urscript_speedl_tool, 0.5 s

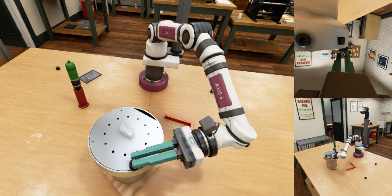R -6 334 150, -96 16 -21, 21 -2 -98, 8. Camera 552, 3 69 72, 100 -5 0

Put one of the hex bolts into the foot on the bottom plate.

speedl(in_tool([0.006, 0.000, 0.001, 0.00, 0.00, 0.00]), a=5)
rq_move(255)
